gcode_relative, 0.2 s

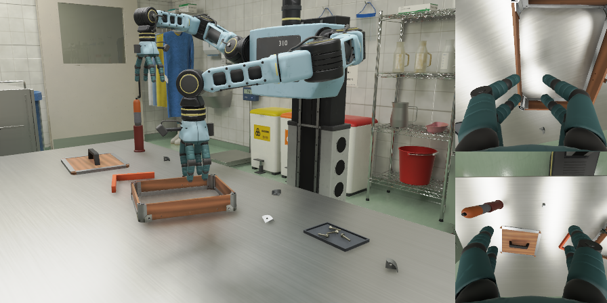R 352 -437 314, 0 0 -100, 0 100 0, 112, tips 19 -66 131, 19 66 131, -19 66 131, -19 -66 131. L 546 136 100, 0 0 -100, -36 -93 0, 33, tips 19 25 131, 19 -25 131, -19 -25 131, -19 25 131. Base. Camera 1087 931 366, -62 -76 -22, -77 63 -1

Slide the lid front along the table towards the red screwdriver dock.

T2 G91 G1 X0.0 Y0.0 Z0.0 A0.0 B0.0 C0.0 S33.4
M100 (base) 0.0 -52.3 0.0
